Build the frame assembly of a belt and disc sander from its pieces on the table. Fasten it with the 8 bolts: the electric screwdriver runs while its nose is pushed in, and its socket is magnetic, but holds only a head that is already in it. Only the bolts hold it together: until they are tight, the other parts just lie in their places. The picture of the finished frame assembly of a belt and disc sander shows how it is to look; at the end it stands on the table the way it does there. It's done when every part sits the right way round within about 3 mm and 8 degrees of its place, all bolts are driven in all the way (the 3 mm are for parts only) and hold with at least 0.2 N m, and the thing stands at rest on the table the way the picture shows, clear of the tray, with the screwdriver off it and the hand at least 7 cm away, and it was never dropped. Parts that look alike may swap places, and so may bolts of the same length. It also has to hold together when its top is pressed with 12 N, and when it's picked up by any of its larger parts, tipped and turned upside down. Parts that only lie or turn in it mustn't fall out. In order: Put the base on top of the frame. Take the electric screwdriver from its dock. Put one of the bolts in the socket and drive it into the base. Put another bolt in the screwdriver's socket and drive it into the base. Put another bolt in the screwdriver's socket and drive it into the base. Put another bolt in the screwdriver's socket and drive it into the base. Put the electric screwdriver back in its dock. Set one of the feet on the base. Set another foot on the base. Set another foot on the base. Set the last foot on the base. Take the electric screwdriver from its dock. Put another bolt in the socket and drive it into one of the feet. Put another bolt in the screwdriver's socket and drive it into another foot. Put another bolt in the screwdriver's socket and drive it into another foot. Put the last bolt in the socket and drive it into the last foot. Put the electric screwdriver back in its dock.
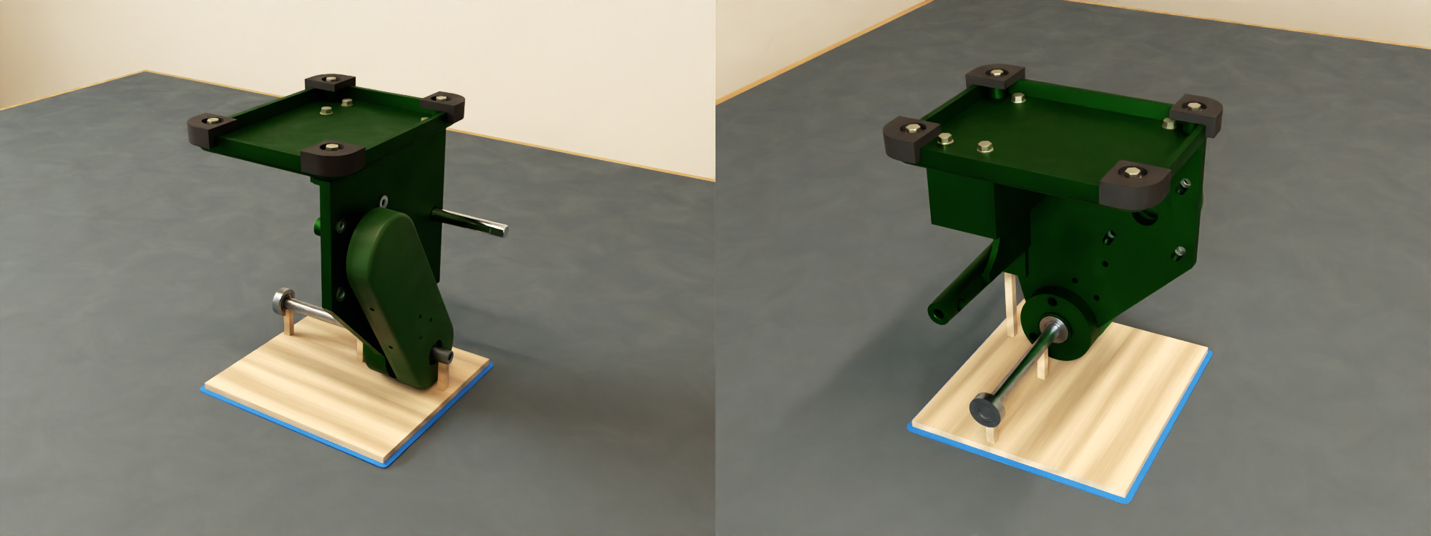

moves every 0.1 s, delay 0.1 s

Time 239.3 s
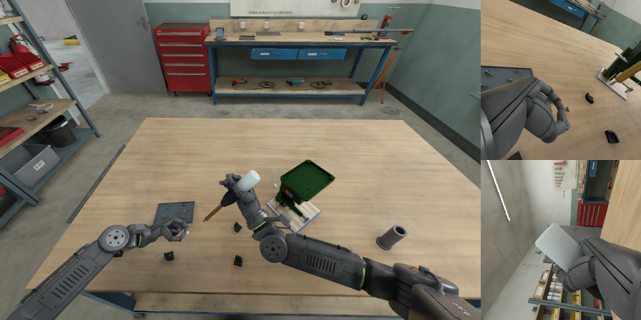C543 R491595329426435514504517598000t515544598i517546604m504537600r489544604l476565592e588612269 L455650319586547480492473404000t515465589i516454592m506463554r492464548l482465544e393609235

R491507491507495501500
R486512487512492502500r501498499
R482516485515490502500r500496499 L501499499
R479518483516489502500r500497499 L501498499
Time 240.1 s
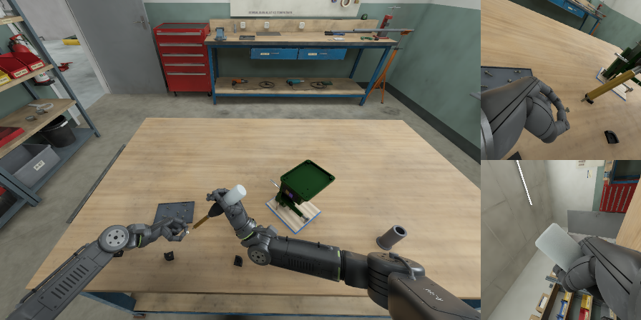C544 R481604320429431485487492599000t515544598i517546604m504537600r490543604l476565592e576613277 L455650318586547480493473404000t515466589i516455592m506463554r492464548l482465544e393609235

R491508496503498500500r500498499
R495504498
hold
hold
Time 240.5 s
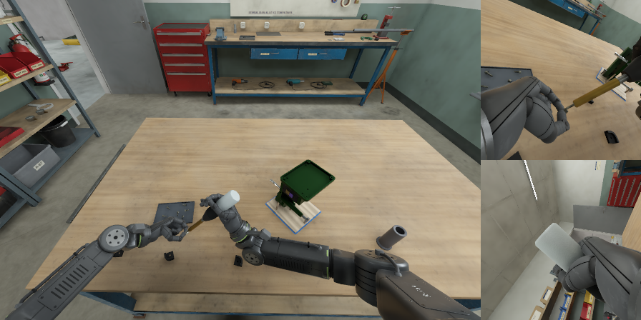C544 R478607319430432481484488598000t515544598i517546604m504537600r489543603l476565592e573614278 L455650318586547480493473404000t514466589i516454592m506463554r492464548l482465544e393609235

Rl499499500
hold
hold
Rl501499500
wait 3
Rl499500500
hold
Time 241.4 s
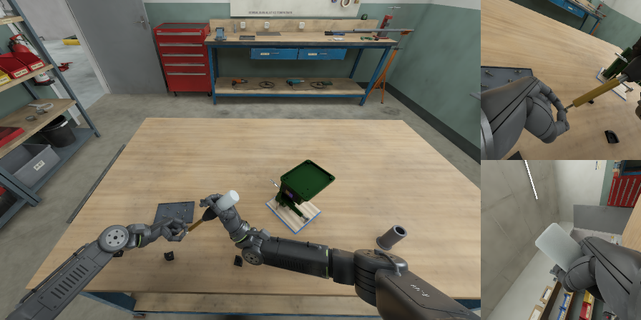C544 R478607319429432481484488598000t515544598i517546604m504537600r489543603l476564592e573613278 L455650318586547480493473404000t514466589i516454592m506463554r492464548l482465544e393609235

hold
Rl500499500 Li501504497
Rl501499500 Lt502497499
hold
hold
Rr500498499
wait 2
Rt507528477
L503496500498501502500
Rl499500500 L504494501496502505500
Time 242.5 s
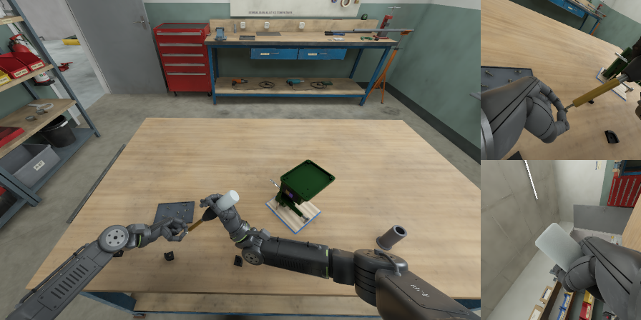C544 R478607319429432481484488598000t515544598i517546604m504537600r489542603l476564592e573613278 L455650318586547479492472404000t514466589i516454592m506463554r492464548l482465544e392609235

L504493502494502507500
L503494502493502508500
Rl500499500 L504494501495501507500
L505492500497501505500
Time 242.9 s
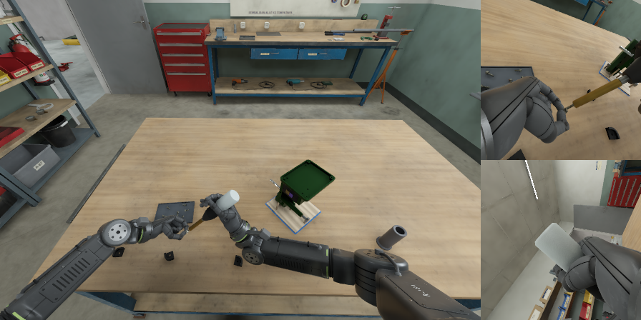C544 R478607319429432481484488598000t515544598i517546604m504537600r489542603l476564592e573613278 L455649319581552474493464407000t514466590i516454592m506463554r492464548l482465544e391607239

Rl501499500
Rl501499500 L503495499
L502498500
Rl500499500 L502498500
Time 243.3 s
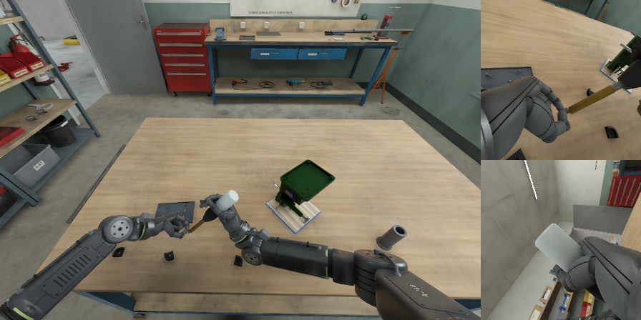C544 R478607319429432481484489598000t515544598i517546604m504537600r489542603l476563592e573614278 L456647319580554473493463407000t515466590i516454591m506463554r492464548l482465544e390606241

hold
hold
L501498499
L501498498
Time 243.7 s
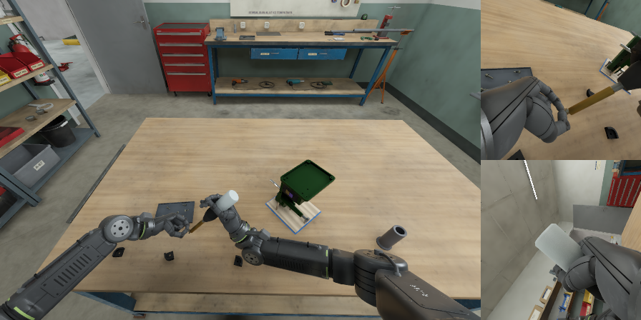C544 R478607319429432481484489598000t515544598i517546604m504537600r489542603l476563592e573614278 L457647319580554473493463407000t515466590i516454591m506463554r492464548l482465544e390606241

Rr501500500 L501498498
hold
L502499498
Rt508528477
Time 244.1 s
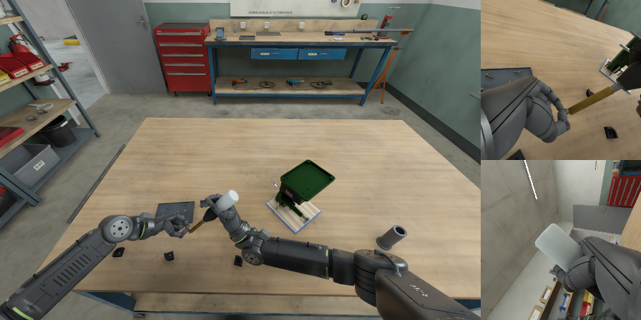C544 R478607319429432481484489598000t515544598i517546604m504537600r490542603l476563592e573614278 L457647319580554473493463407000t515466590i516454591m506463554r492464548l482465544e390606241

L502500498
hold
L502500499
Rm500499499 L502500500
